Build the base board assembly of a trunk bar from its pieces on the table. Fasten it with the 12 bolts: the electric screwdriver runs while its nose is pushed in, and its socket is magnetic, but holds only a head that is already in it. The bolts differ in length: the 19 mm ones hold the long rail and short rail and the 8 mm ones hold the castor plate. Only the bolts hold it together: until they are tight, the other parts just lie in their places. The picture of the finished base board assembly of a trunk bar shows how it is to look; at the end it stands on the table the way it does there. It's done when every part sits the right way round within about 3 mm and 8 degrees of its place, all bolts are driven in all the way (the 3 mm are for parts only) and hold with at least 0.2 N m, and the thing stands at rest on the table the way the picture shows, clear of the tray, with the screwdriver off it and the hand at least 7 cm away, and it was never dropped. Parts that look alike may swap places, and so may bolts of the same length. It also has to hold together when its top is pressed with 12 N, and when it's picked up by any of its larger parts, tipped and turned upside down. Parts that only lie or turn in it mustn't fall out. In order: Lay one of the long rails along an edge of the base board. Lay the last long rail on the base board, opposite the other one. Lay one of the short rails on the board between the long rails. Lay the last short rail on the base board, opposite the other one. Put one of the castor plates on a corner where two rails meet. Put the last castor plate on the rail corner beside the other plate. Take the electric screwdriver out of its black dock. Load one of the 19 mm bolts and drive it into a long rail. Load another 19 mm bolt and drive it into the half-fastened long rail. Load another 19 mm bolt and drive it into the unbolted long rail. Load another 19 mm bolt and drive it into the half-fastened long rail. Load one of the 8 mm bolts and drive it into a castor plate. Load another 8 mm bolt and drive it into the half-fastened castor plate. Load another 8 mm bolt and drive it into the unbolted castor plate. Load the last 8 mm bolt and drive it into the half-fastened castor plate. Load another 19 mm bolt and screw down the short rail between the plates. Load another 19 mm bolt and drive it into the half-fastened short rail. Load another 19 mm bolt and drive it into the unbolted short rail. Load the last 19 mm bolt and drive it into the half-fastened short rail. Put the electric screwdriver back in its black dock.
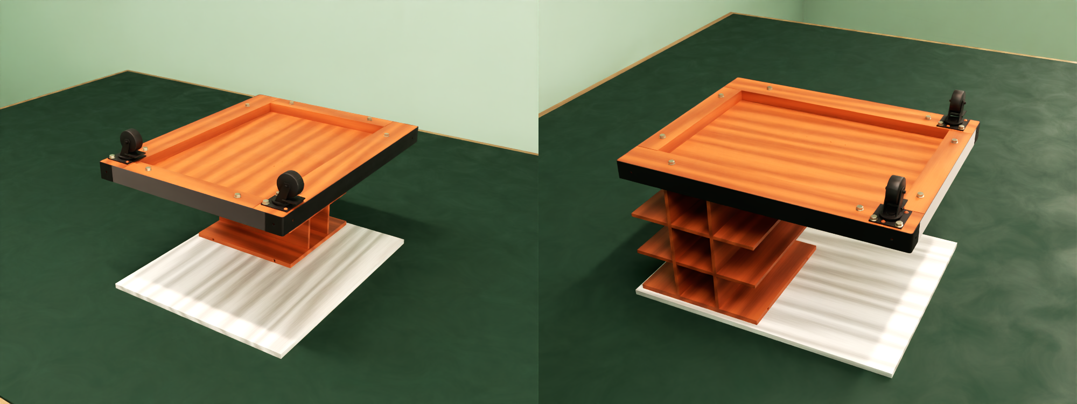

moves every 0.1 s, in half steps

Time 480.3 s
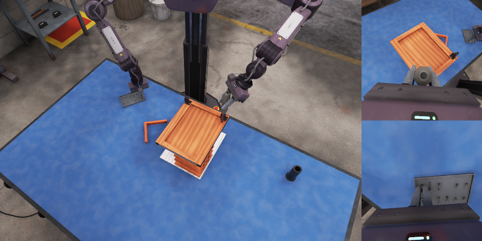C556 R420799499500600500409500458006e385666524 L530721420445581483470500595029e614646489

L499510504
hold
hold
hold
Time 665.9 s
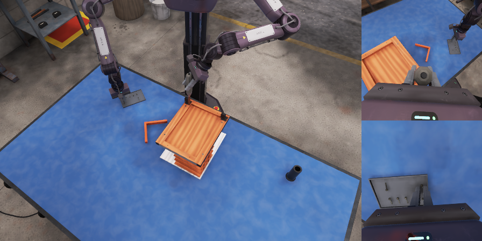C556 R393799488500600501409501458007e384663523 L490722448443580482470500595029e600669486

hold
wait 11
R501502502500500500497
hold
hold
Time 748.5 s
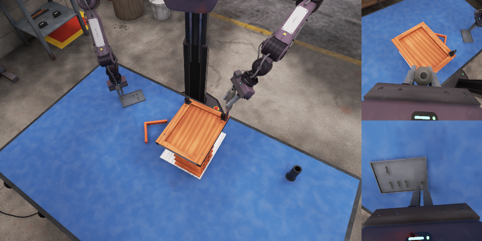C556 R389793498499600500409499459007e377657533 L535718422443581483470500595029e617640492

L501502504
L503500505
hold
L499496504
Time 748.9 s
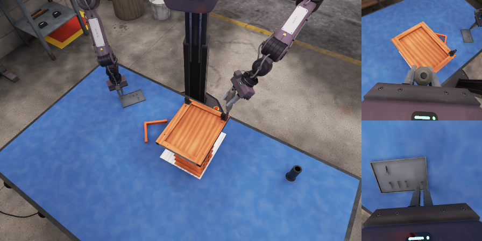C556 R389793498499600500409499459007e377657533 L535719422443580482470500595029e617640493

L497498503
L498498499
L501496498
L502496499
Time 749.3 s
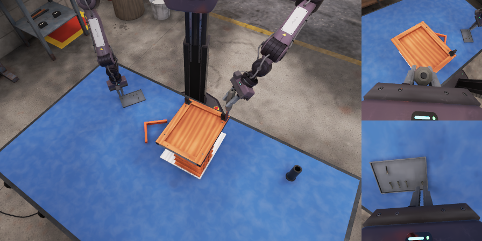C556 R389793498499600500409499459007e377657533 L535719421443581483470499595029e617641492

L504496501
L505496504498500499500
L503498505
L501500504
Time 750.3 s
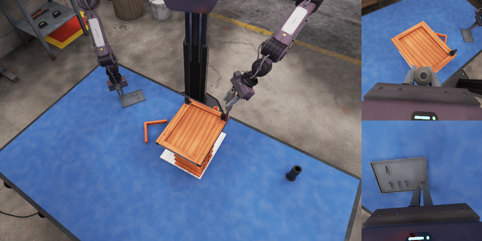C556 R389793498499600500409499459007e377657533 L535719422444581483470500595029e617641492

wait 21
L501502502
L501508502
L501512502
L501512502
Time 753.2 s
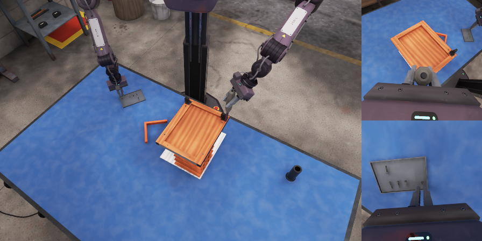C556 R389793498500600500409499459007e377658533 L535721422443581483470500595029e617641492

hold
hold
hold
hold
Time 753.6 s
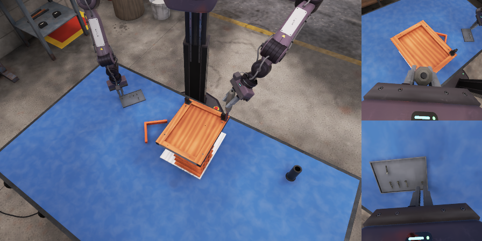C556 R389793498500600500409499459007e377658533 L535721422444581483470500595029e617641492

Le498516501
hold
hold
hold
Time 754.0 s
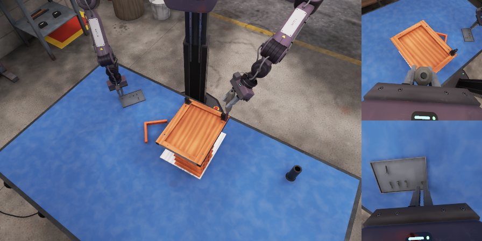C556 R389793498499600500409499459007e377657533 L535721422444581483470500595029e617643492

hold
hold
hold
hold
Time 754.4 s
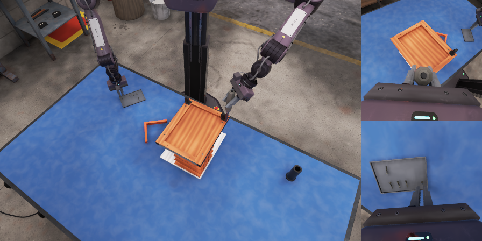C556 R389793498500600500409499459007e377658533 L535721422444581483470500595029e617643492

hold
L501508502
hold
hold
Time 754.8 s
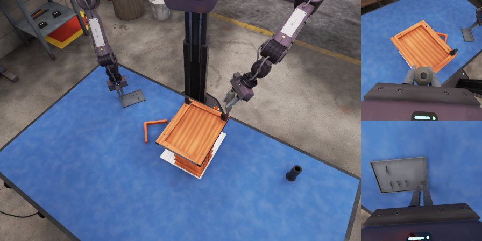C556 R389793498500600500409499459007e377657533 L535721422444581483470500595029e616643492

hold
hold
hold
hold
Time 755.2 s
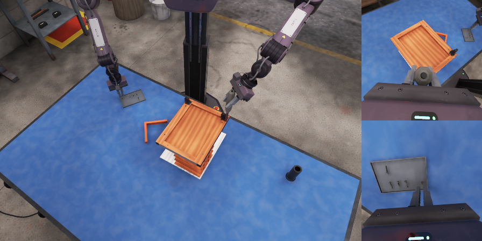C556 R389793498500600500409499459007e377657533 L535721422444581483470500595029e616643492

hold
hold
hold
hold
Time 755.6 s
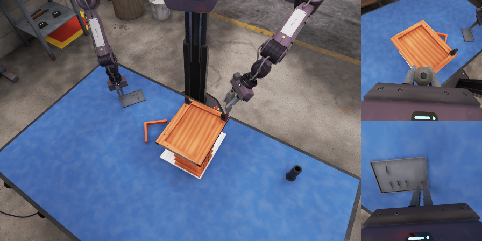C556 R389793498499600500409499459007e377657533 L535721422444581483470500595029e616643492

hold
hold
hold
L501508502
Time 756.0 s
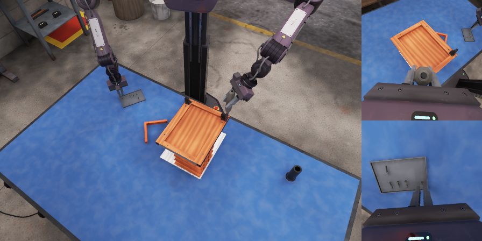C556 R389793498500600500409499459007e377657533 L535721422444581483470500595029e616643492

hold
hold
hold
L503508503
R500502500
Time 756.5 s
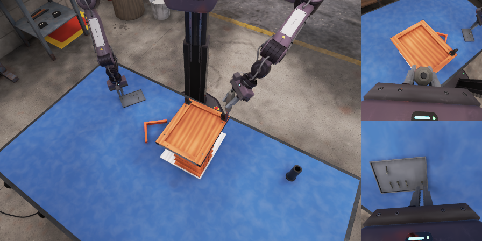C556 R389793498499600500409499459007e377657533 L535721422444581483470500595029e616643492

R500510500 L501510502
R502518501
R501522502
R499522502
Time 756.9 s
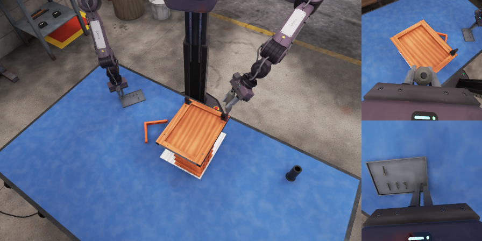C556 R389797498500600500409500459007e379660531 L535722422444581483470500595029e616643492

R500514500
hold
R499502502
hold
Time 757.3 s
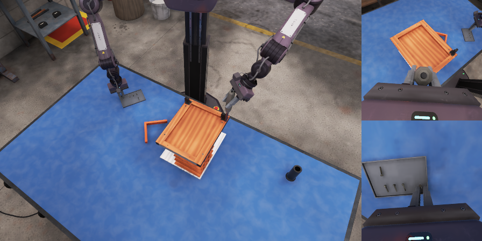C556 R389799498500600500409500459007e380662531 L535722422444581483470500595029e616643492

hold
hold
hold
hold
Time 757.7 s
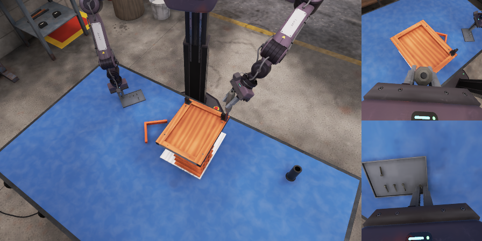C556 R389799498500600500409500459007e380662531 L535722422444581483470500595029e616643492

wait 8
R499502502500500500497
hold
hold
R499502502500500500507
R499502502500500500507
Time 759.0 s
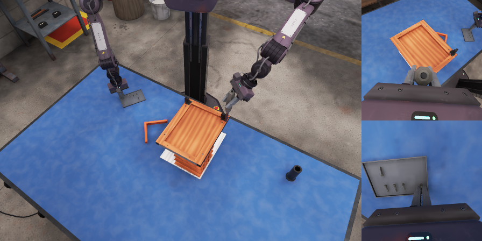C556 R389799498500600500409500459002e380662531 L535722422443581483470500595029e616643492

R499502502500500500497
hold
hold
R500500500
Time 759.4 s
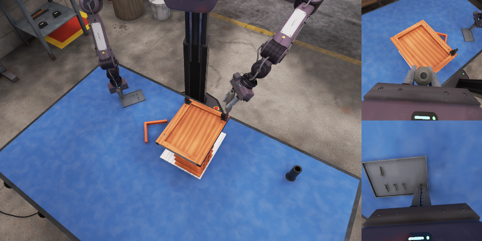C556 R389799498500600500409500459002e380662531 L535722422444581483470500595029e616643492

hold
hold
hold
R502500501500500500507
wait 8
R499500502500500500507
hold
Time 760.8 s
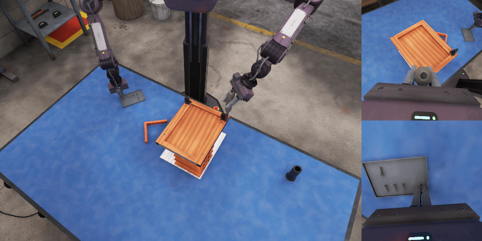C556 R389799498500600500409500459002e380662531 L535722422444581483470500595029e616643492

hold
hold
hold
hold
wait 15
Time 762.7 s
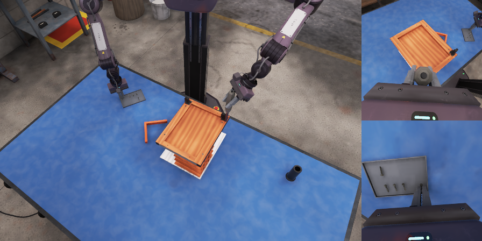C556 R389799498500600500409500459002e380662531 L535722422444581483470500595029e616643492

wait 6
R502498501 L501508502
R502492501 L501498502
R501482498 L503484503
R503466497498500499500 L503462503
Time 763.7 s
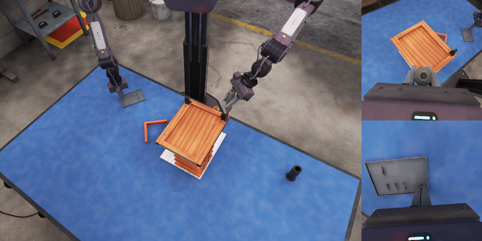C556 R389796498500600500409500459002e379660531 L535720422443581483470500595029e617643492

R508452494494500498500 L501438504
R521446485486500492500 L492430506
R531448474477500487500 L479434506499500502500
R544452459470500483500 L449444503498502506500
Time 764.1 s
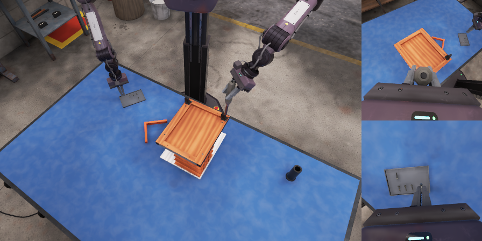C556 R394785493507599487409501459002e374653538 L532705422443580482470500595029e618639493

R555452448464500481500 L420458503497504510500
R559452443460500480500 L405470503497504511500
R559450443461502478500 L401472504497504511500
R560450445461500478500 L400474507497504511500e462518453
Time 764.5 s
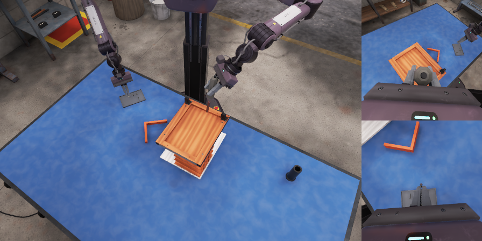C556 R407774480521589460409504459002e371650546 L511699422436575482473500596029e612643486

R561452443460500480500e501506504 L399476509497504510500
R560454445460500482500 L399478509498502508500
R563454442460500482500 L398480511498502506500
R563462442462500482500 L400488514
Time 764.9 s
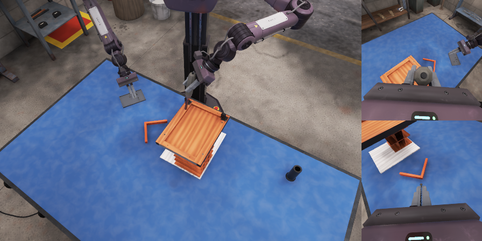C556 R421764467533569436409504458002e372652546 L488695424432571483475500597029e602647475

R564464440462500482500 L402494514
R563468442462498482500 L402502519501498498500
R563470442463498485500 L403508523502498494500
R566474441465498485500 L406516526500496492500
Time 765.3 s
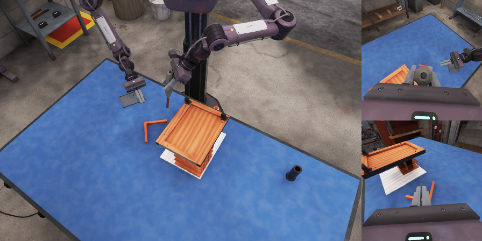C556 R435757453541544420411503455002e377663541 L466697428434573483474500597029e585651465

R563478442467498486500 L410520527501496490500e402504464
R558482446470498489500 L419524528502496486500
R550484452473498492500 L427526526502494486500
R539492460481498494500 L449528522503496490500
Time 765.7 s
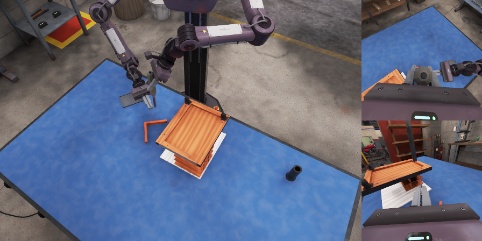C556 R446754441546523414412501453002e387675534 L448703433442580482471501596029e564652459

R531498466 L475528515501498496500
R523502473498500499500 L494528507
R516502482 L503526503500500500500
R509502492500500500500 L505518504
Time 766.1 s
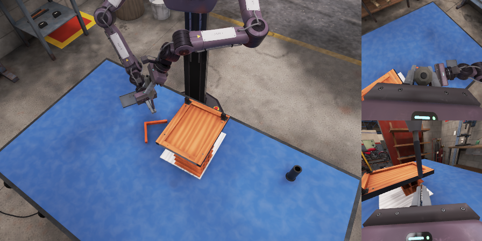C556 R450755435546520414412500453002e392679531 L446710434444581482470501595029e559655459

R503500497 L503508505
L501500502
hold
hold
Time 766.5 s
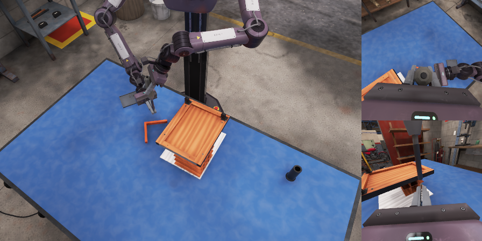C556 R450755435546520414412501453002e392679530 L446711434444581482470501595029e559655459

hold
hold
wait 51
L503500503
L503508503
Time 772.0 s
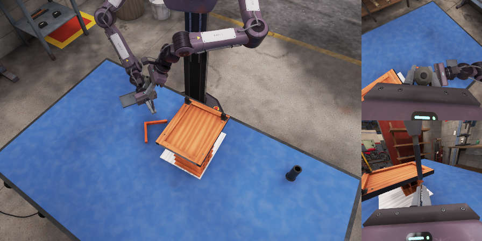C556 R450755435546520414412501453002e392679530 L446711434444581482470501595029e559655460

L503512503
L503508503
L503504503
L503502503
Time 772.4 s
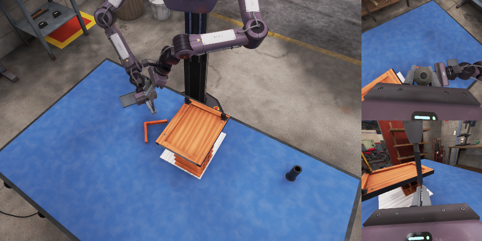C556 R450755435546520414412501453002e392679530 L446714434444581482470501595029e559657460

L504502501
hold
L503500503
L503498505
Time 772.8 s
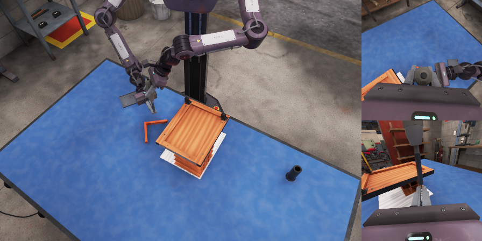C556 R450755435546521414412501453002e392679530 L446715434444581482470501595029e559657460

L503498505
L503500503
hold
hold
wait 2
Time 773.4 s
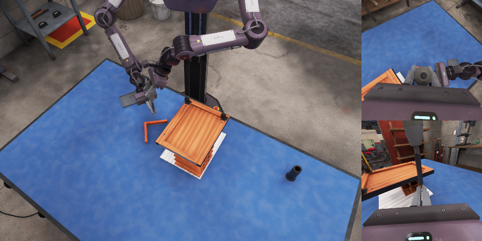C556 R450755435546521414412501453002e392679530 L446715434444581482470501595029e559657460

hold
hold
R503496503498500499500
hold
hold
R502496501
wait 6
L503502503
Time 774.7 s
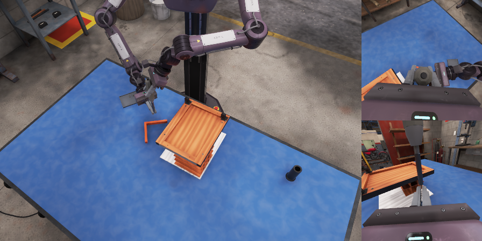C556 R450755435546520414412501453002e392679530 L446715434444581482470501595029e559657460

L504506501
L504510501e494498498
R501496502498500499507 L503510503
L501508502
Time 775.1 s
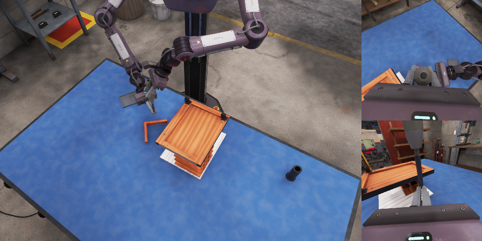C556 R450756435546521414412501453002e392680530 L446716434443580482470500595029e559657460

hold
R504492501496500499500 L503506503
R504494501494500498500
R504494499489500495500
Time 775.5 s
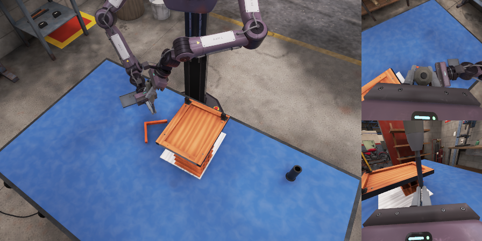C556 R450756435546519413412500453002e393680530 L446717434444581482470501595029e559657460

R504492499484500491500 L503502503
R504492499480500490500
R504494499480500490500
R504494501487500494500
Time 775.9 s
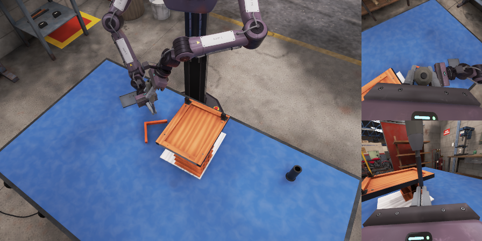C556 R451755435547505412412500453003e401687531 L446717434444581482470501595029e559657460

hold
L501500502
L501496502
L501494502
